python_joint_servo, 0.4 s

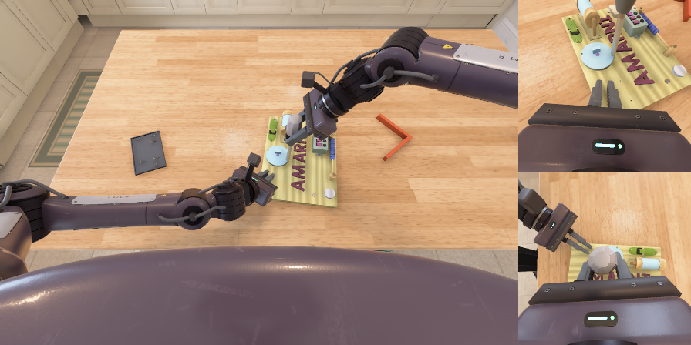R joints 93 50 -106 103 -47 20 57, 488 -83 156, 0 58 -81, 100 0 1, 34. L joints 43 40 -96 115 11 -48 -121, 427 -27 38, 63 -44 -64, -57 -82 0, 9. Torso joints 711. Base. Head 0 62. Camera 118 0 642, 47 0 -88, 0 -100 0
right.servo_j([1.630, 0.869, -1.844, 1.793, -0.823, 0.345, 1.000])
right.gripper.move(0.034)
left.servo_j([0.745, 0.704, -1.678, 2.004, 0.190, -0.841, -2.106])
left.gripper.move(0.009)
torso.move(0.711)
base.move(0.000, 0.000, 0.000)
head.move(-0.001, 1.082)

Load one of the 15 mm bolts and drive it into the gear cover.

right.servo_j([1.623, 0.863, -1.849, 1.787, -0.823, 0.340, 1.000])
right.gripper.move(0.000)
left.servo_j([0.746, 0.704, -1.676, 2.004, 0.186, -0.841, -2.103])
left.gripper.move(0.010)
head.move(0.000, 1.080)
